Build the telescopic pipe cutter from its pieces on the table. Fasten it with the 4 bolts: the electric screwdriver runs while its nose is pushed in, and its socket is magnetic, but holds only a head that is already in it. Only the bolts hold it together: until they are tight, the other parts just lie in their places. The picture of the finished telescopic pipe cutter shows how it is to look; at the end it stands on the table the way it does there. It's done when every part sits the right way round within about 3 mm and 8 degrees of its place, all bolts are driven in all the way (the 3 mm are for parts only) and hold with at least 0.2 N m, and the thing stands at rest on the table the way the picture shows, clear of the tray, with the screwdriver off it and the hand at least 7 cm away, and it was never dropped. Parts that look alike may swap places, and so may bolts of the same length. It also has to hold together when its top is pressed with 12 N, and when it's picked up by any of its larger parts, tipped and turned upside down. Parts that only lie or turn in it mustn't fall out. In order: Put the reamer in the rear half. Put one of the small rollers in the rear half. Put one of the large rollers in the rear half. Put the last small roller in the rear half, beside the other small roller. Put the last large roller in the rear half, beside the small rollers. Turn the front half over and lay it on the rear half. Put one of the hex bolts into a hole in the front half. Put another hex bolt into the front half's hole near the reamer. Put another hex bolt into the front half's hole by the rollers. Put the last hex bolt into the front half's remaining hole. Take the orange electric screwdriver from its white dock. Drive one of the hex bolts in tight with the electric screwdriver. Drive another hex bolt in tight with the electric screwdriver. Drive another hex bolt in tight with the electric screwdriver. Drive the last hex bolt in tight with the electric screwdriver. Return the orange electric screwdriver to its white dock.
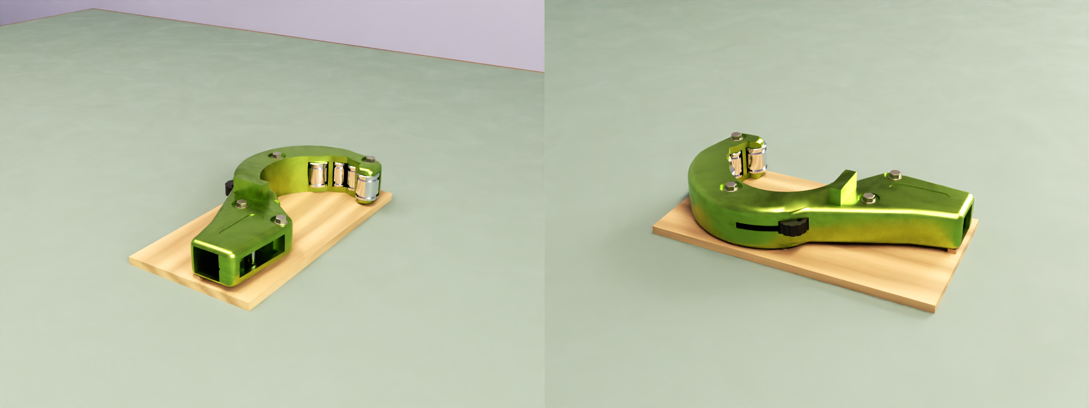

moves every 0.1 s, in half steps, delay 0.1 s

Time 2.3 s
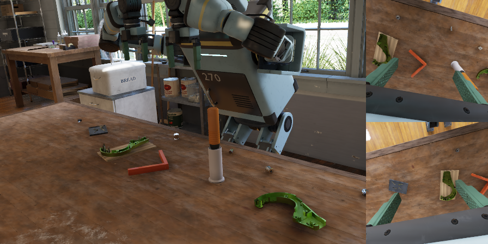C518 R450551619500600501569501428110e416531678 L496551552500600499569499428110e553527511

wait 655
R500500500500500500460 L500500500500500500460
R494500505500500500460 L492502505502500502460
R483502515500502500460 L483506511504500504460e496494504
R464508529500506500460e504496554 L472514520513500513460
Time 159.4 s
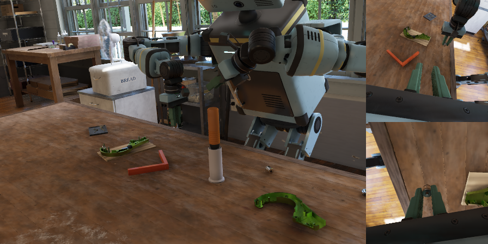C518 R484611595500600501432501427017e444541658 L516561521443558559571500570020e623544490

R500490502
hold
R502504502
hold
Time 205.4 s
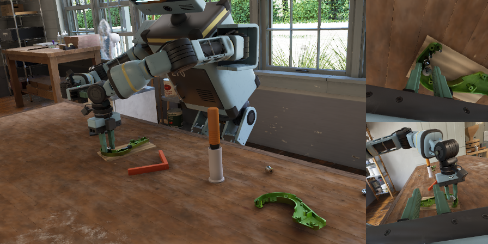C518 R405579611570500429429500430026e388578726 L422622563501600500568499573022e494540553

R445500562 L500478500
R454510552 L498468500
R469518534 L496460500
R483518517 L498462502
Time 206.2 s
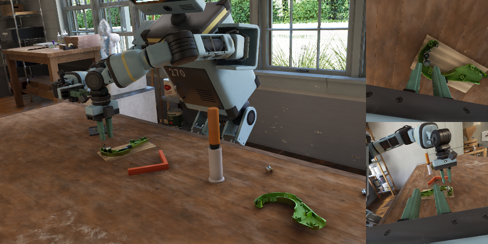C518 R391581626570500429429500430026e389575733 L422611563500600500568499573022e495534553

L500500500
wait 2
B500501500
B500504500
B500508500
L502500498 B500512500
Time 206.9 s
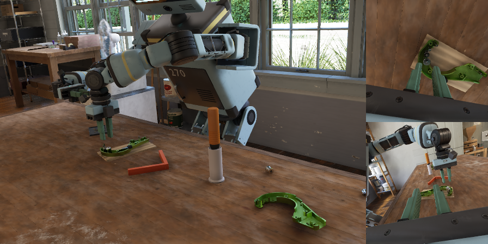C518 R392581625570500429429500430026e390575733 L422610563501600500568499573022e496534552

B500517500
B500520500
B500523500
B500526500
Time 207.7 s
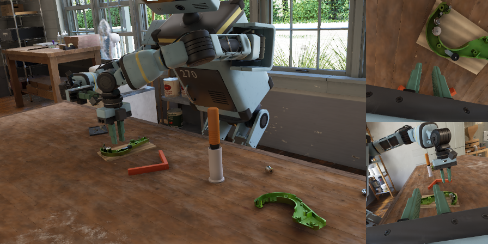C518 R405581611570500429429500430026e403575719 L436610548500600500568499573022e509534538

B500536500
B500537500
B500538500
B500538500
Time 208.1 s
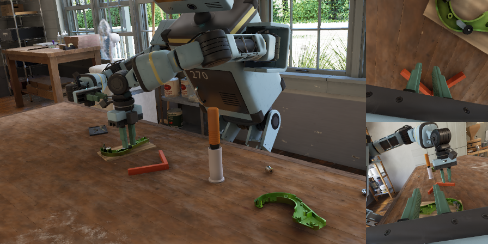C518 R416581599570500429429500430026e414575707 L447610537500600500568499573022e520534526

B500537500
B500536500
B501534500
B501532500
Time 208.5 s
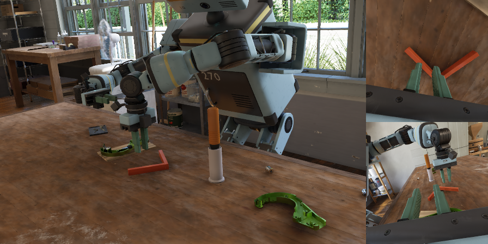C518 R428581587570500429429500430026e426575695 L459610524500600500568499573022e532534514

B500530501
B500528501
B500525500
B500522500
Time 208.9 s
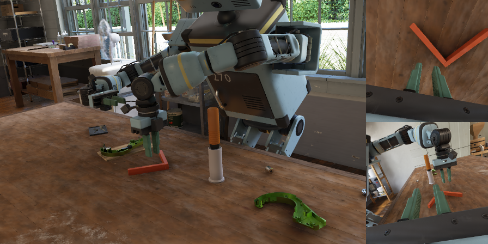C518 R437581577570500429429500430026e435575685 L468610514500600500568499573022e541534504

B500518500
B500514500
B500511500
B500507500
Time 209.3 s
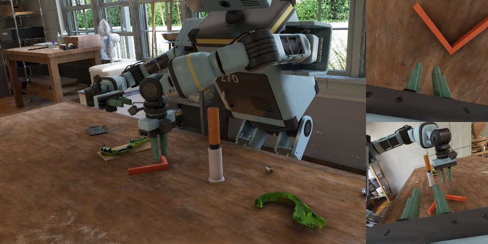C518 R443581571570500429429500430026e441575679 L474610508500600501568499573022e547534498

hold
hold
hold
hold
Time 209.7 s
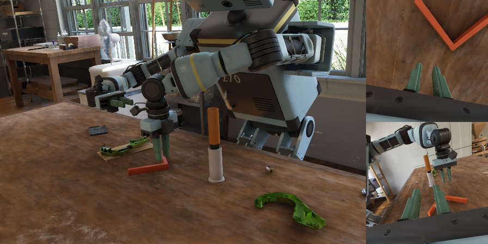C518 R444581570570500429429500430026e442575678 L475610507500600500568499573022e548534497

hold
hold
hold
hold
hold
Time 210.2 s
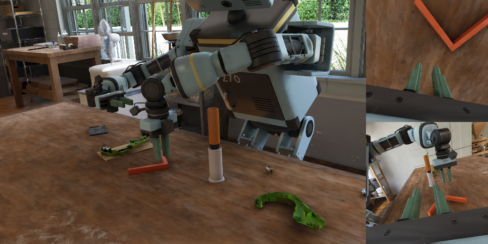C518 R444581570570500429429500430026e442575678 L475610507500600500568499573022e548534497

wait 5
L500500498500500500509
L495496492
L490492479
L487486459502496500500
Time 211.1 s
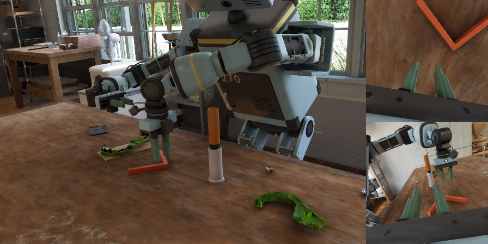C518 R444581570570500429429500430026e442575678 L474610506500600500568499573031e548534497

L491482437502492498500
L513478417504486496500
L536474409506478497500
L557476414508470495500
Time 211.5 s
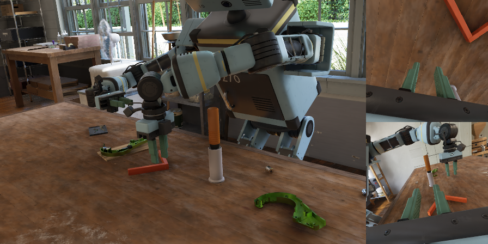C518 R444581570570500429429500430026e442575678 L475605491502600504561496579031e548535497

L570480427509466493500
L575484438511462491500
L579484446511460489500
L582488449511460487500e556488473
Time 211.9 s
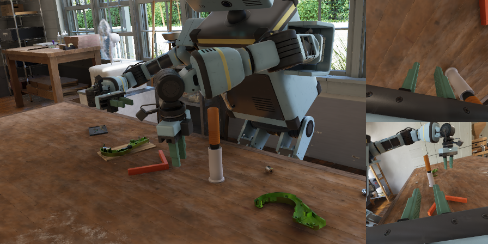C518 R444581570570500429429500430026e442575678 L491601475506599512537487592031e560534489

L586492451509460487500
L592494453509460485500
L596494458509460485500
L595500464509460485500
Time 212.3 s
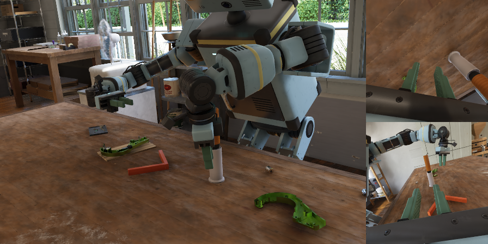C518 R444581570570500429429500430026e442576678 L511599465511597522505477597031e573532483

L593504467509462483500
L595506470508462481500
L599504470508462481500e559498491
Re500498500 L603504472508462481500
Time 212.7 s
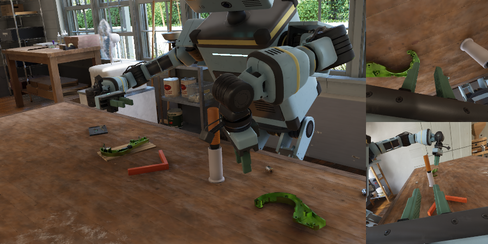C518 R444581570570500429429501430026e442576678 L532600458515594532473473592031e588533479

L604508474506462478500e559502495
Re500506500 L606514481506462476500
L600504482506464478500e554498500
Re498508502 L607518487506464474500
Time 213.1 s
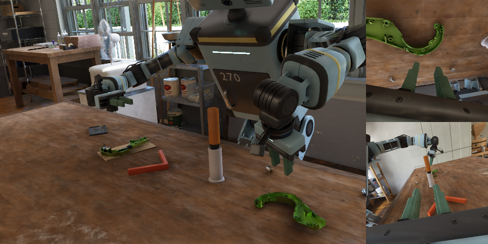C518 R444582570570500429429501430026e442574678 L555602453519589541443476579031e602533477

L601512486504464476500e552502502
L606526499506466472500
L598516504504466474500
L601528512504468474500
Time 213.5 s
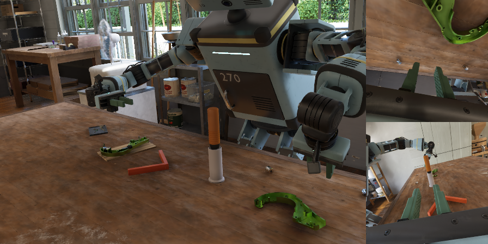C518 R444581570570500429429500430026e442575678 L578605452523584550421486559031e614535478

L599526514502474478500e565522513
L599530520501480482500
L590532525501486486500
L572532526501492492500
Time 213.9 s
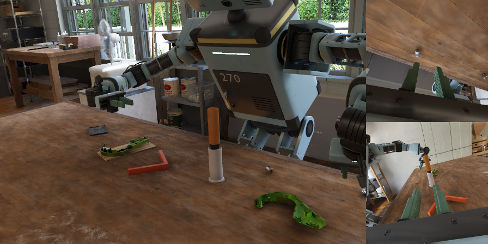C518 R444581570570500429429500430026e442575678 L600611456525579556410498543031e628539481

L548528522500498496500e543520518
L525520512
L506512504
L498506502
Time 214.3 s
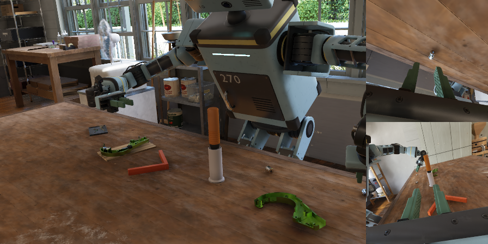C518 R444581570570500429429500430026e442576678 L609616460526578557409501541031e638543485

hold
hold
hold
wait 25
L500500500500500500492
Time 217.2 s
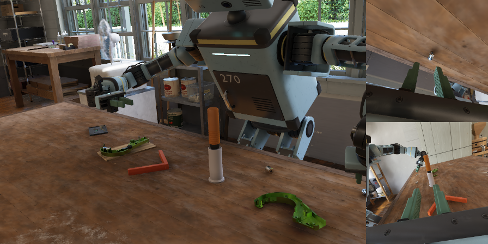C518 R444581570570500429429500430026e442576678 L609617460526578557409501541031e637543485

L498504500
L496510502
L496520504500498500500
L496530506
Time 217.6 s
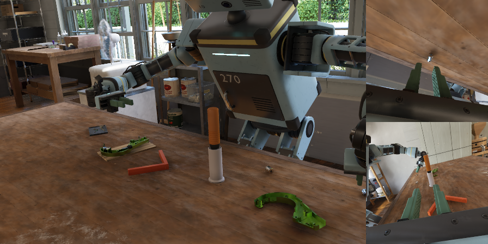C518 R444581570570500429429500430026e442576678 L608619461526578557409501541023e637543484

L498530504
L498522502
L500514500
L502508500
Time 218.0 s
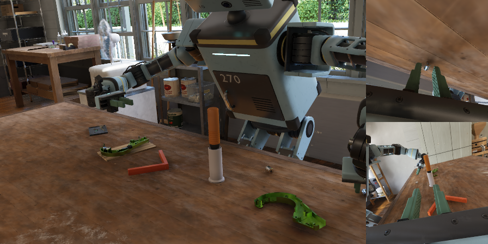C518 R444581570570500429429500430026e442576678 L608624461526578557409501540023e635545484

L502504500
L500502500
L500500500500500500477
L500500500
